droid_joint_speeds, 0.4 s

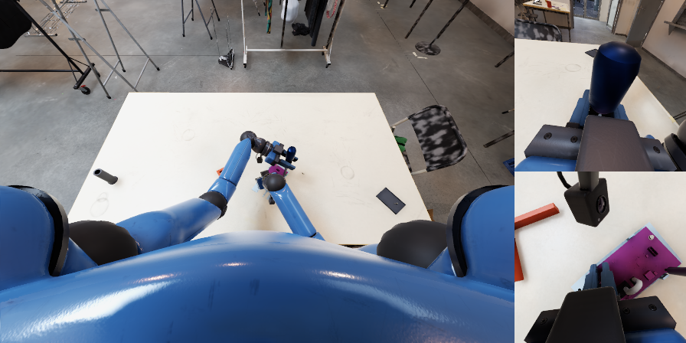R joints -29 -9 107 -4 -68 8, 447 -27 32, 47 19 -86, 37 -93 0, 9. L joints -21 23 67 70 -89 -89, 470 -161 154, -32 -88 -34, -94 34 0, 35. Torso joints 676. Base. Head 0 63. Camera 91 0 822, 45 0 -89, 0 -100 0

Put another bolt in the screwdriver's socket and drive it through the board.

[0.00, 0.00, 0.00, 0.00, 0.00, 0.00, 0.90, -0.01, -0.01, 0.00, 0.00, 0.01, -0.01, 0.99, 0.000, 0.000, 0.000, 0.000, 0.00, 0.00]
